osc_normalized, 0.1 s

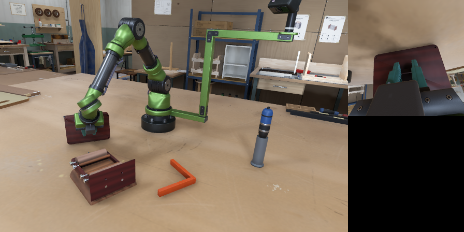R 319 -136 61, -44 -52 -73, 77 -64 0, 26. Camera 928 512 450, -85 -39 -35, -44 90 5

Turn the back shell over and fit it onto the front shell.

[0.005, 0.007, 0.068, -0.001, -0.014, -0.005, 0.71]
